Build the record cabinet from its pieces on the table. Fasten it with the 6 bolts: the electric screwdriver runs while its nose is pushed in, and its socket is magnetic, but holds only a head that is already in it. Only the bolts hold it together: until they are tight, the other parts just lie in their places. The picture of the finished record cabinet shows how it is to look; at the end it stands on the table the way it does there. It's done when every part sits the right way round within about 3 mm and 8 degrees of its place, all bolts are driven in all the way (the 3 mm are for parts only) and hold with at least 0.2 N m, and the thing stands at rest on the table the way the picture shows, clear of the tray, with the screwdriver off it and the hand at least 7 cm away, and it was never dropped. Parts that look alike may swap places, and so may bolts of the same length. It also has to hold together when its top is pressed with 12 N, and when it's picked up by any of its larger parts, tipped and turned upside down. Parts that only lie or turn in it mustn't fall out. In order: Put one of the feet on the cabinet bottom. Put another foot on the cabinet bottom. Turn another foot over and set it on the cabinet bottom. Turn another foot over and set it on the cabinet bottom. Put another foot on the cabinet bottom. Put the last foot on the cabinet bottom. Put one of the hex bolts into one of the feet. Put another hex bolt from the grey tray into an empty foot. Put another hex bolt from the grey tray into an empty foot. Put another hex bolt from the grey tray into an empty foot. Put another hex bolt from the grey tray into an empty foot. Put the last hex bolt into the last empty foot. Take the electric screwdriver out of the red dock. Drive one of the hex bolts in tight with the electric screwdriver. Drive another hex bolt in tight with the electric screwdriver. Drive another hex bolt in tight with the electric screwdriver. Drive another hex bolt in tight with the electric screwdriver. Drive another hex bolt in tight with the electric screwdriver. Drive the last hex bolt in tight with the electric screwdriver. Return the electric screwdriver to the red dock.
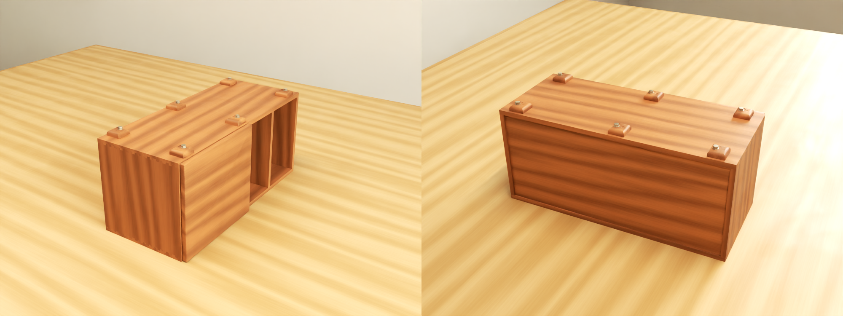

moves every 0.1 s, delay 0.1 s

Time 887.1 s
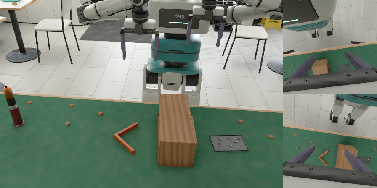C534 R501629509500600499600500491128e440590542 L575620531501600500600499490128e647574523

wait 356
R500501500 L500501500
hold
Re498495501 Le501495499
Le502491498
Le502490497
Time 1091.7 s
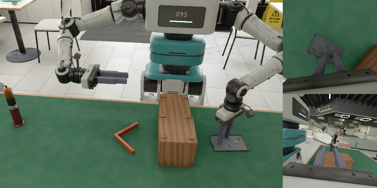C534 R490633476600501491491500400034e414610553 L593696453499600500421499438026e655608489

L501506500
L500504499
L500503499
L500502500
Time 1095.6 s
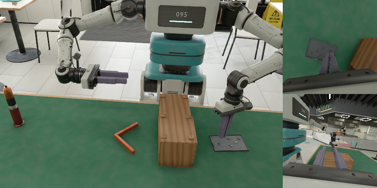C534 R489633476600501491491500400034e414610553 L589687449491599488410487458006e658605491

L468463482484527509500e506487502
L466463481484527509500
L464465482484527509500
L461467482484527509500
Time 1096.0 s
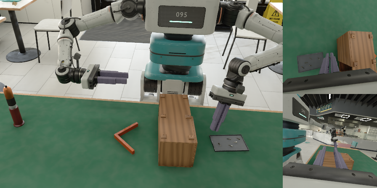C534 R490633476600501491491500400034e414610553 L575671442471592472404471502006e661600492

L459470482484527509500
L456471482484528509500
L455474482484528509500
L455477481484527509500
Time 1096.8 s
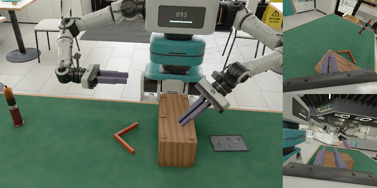C534 R490633476600501491491500400034e414610553 L537651425427564478452473583006e649604484

L475510498484526509500
L484511502485525508500
L490509504487521506500
L493507504491515505500
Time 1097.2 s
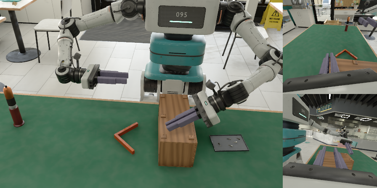C534 R490633476600501491491500400034e414610553 L528655424414551496490491599006e637617482

L495504502495508503500
L498502501497503501500
hold
hold
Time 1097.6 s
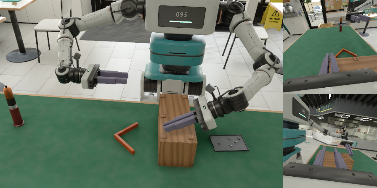C534 R489633476600501491491500400034e414610553 L526657425412548502501498600006e632621482

hold
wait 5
L498501500
L495504500
L492506500
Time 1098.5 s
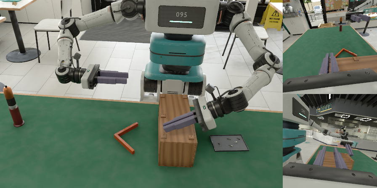C534 R490633476600501491491500400034e414610553 L526657425412548501500498600006e632621482

L494506500
L497505500
L499504500
L500503500
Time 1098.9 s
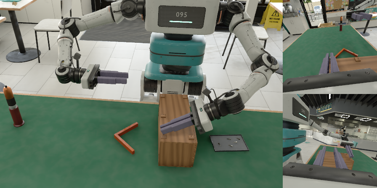C534 R490633476600501491491500400034e414610553 L523659425412548501500498600006e629622482

L500502500
L500502500
hold
L499501501
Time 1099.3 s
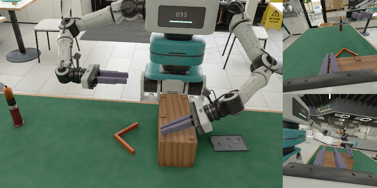C534 R490633476600501491491500400034e414610553 L523660425412548501500498600006e629622482

hold
L499501500
L499501500
L499501500500501501500
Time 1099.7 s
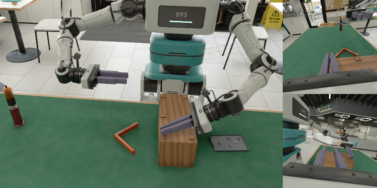C534 R490633476600501491491500400034e414610553 L523661425412548501500498600006e629623482

L499500500500501503500
L500500500500500506500
L501500500501499510500
L502501500501500512500
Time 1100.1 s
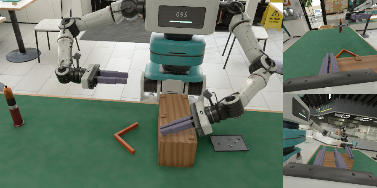C534 R490633476600501491491500400034e414610553 L523661425409542502501498600006e629625483

L502501500500500512500
L502500500500500511500
L501500500500500509500
L501500500500500506500
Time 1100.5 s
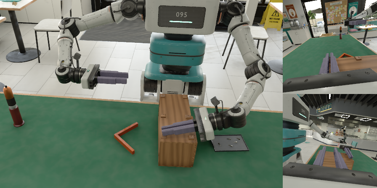C534 R490633476600501491491500400034e414610553 L524661425404526502502497600006e627632487

hold
hold
hold
hold
hold
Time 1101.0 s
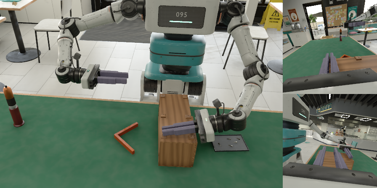C534 R489633476600501491491500400034e414610553 L524661425403523502502498600006e626634488

L500501500500500502500
L501501500500500503500
L501502500500500504500
L501501500500500505500
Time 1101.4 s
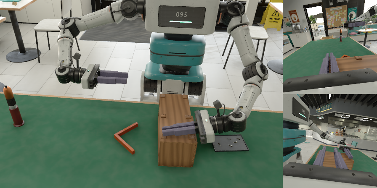C534 R489633476600501491491500400034e414610553 L524662425402520502502498600006e626635489

L500502501
hold
L500501500
hold
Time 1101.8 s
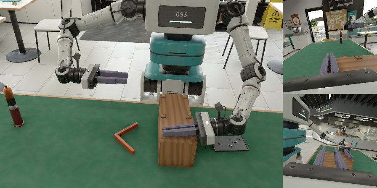C534 R490633476600501491491500400034e414610553 L525662425401516502502498600006e624636490

hold
hold
hold
hold
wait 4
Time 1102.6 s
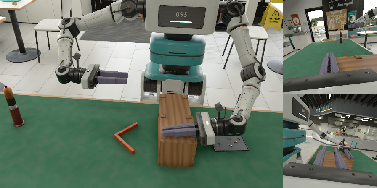C534 R490633476600501491491500400034e414610553 L525662425401516502502498600006e624636490

hold
hold
hold
hold
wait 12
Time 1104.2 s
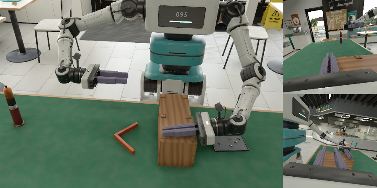C534 R490633476600501491491500400034e414610553 L525662425401516502502498600006e624636490

hold
hold
hold
hold
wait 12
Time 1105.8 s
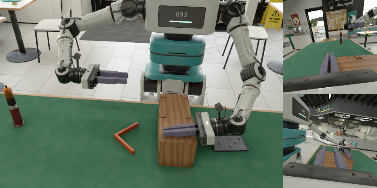C534 R490633476600501491491500400034e414610553 L525662425401516502502498600006e624636490

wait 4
L500500500500500500514
L500500500500500500509
hold
hold
L500497500
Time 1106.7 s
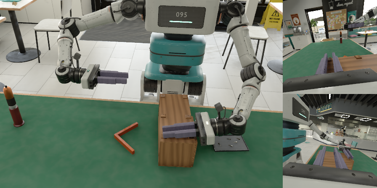C534 R490633476600501491491500400034e414610553 L525662425401516502502498600020e624636490

L501493500
L504488500500501499500
L508482501498502497500
L514481504496505494515
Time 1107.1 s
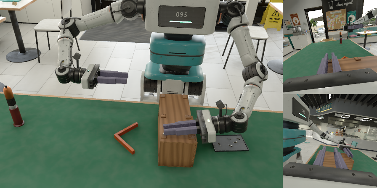C534 R489633476600501491491500400034e414610553 L526659425402517503503498600015e626635489

L524486511493508489500
L532492516491510486500
L537499517490512484500
L538506517490513483500
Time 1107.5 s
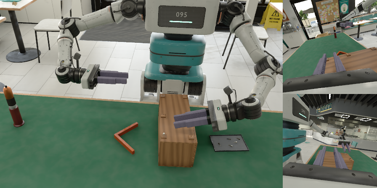C534 R490633476600501491491500400034e414610553 L537653430407535511515508599030e636627488

L537512517490513483500
L537516517489513482500
L537518517489513482500
L536519516490513482500
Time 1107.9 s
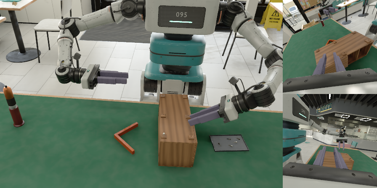C534 R490633476600501491491500400034e414610553 L554658437423561520537517592030e645619488

L535521514490512483500e513484502
L534522513489512483500
L534524514489513482500
L533526513490513482500
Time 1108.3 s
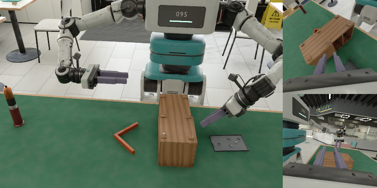C534 R490633476600501491491500400034e414610553 L569667444446582520557518580030e652612489

L533528512490512482500
L530529510489512482500
L526532508489512482500
L521533505490512483500
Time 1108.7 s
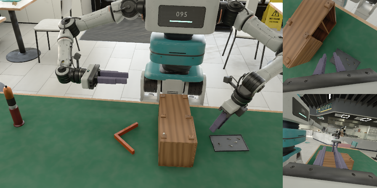C534 R490633476600501491491500400034e414610553 L582679449474596513575512565030e655610491

L515529502491512484500
L509522500492510486500
L505516499493507490500
L502512499496504494500
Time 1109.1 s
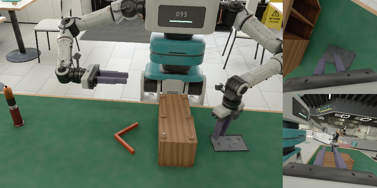C534 R489633476600501491491500400034e414610553 L588691449497600503586501551030e653611489

L501508500498502497500
L500505500
hold
hold
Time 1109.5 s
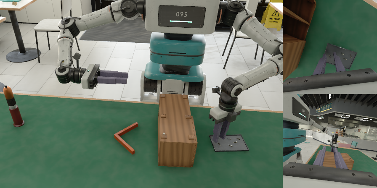C534 R490633476600501491491500400034e414610553 L588694449501600500587499548030e651613488

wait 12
L500501500500500500482
L500504500
L500506500
L500507500
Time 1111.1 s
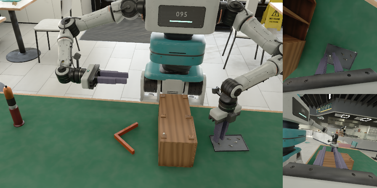C534 R490633476600501491491500400034e414610553 L588695449501600500587499549012e651613489

L500506500
L500505500
L500504500
L500504500
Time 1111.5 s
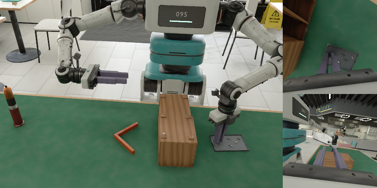C534 R490633476600501491491500400034e414610553 L588698449501600500587499549012e650614489

L499503500
L499503500
L500503500
L500503500
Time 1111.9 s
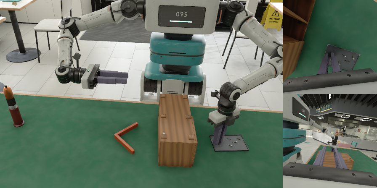C534 R489633476600501491491500400034e414610553 L588699449501600500587499549012e650615489

L500502500
L500502500500501500488
hold
hold
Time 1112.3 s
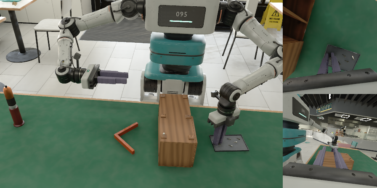C534 R489633476600501491491500400034e414610553 L588699449501600500588499548012e650615489

hold
hold
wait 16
L501500500
L501497500
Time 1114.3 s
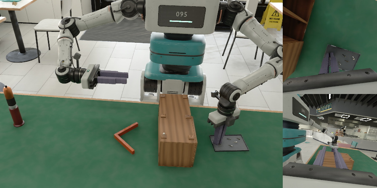C534 R489633476600501491491500400034e414610553 L588699449501600500588499548006e649615489

L500491500501499501500
L498484500502497503500
L494477501504494506500
L488470503506491509500
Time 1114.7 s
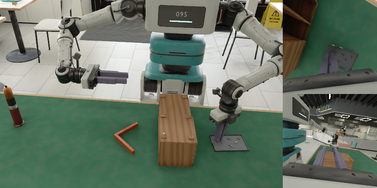C534 R489633476600501491491500400034e414610553 L587694449498600502586501551006e651614489

L482464504507488512500
L475460505508486514500
L469458505509486515500
L465459505510486515500
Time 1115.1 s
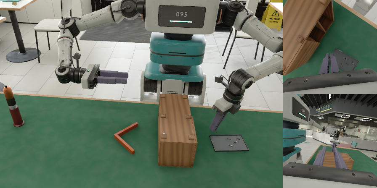C534 R490633476600501491491500400034e414610553 L578678451478597510574510567006e654610490

L462460505510486515500
L460462504509486515500
L458464504508486515500
L455467504509485516500e495502497
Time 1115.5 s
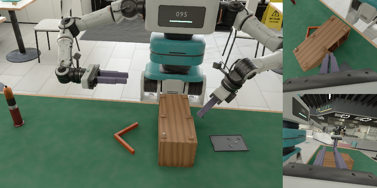C534 R490633476600501491491500400034e414610553 L562661453454588516555514582006e653609488

L452472504509485516500
L450480504509486515500
L452490504509486515500
L461502502508485516500
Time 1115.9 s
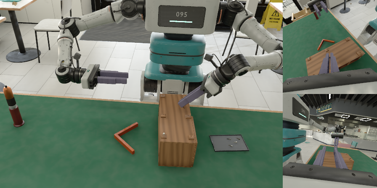C534 R490633476600501491491500400034e414610553 L541651455433573514533512594006e649612487

L472509501508485515500
L482512500508486514500
L489511499506488512500
L493508499504491509500
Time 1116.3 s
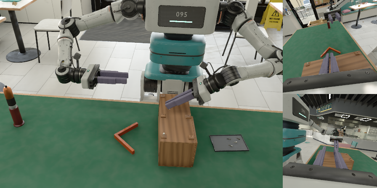C534 R490633476600501491491500400034e414610553 L530655455417555506510504599006e648622491

L495505500503495506500
hold
hold
hold
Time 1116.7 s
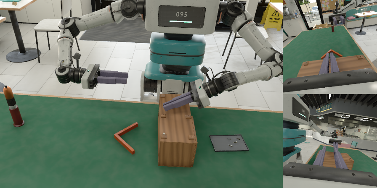C534 R489633476600501491491500400034e414610553 L528656455413548502503501600006e649626495

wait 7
L496503500
L491507501
L492507501
L496505501500499500500
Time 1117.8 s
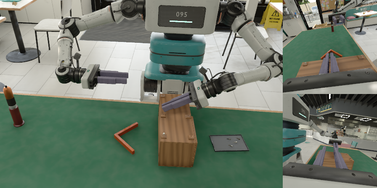C534 R490633476600501491491500400034e414610553 L526658455413549502503502600006e648627494

L498504500
L499503500
L500502500
L500502500
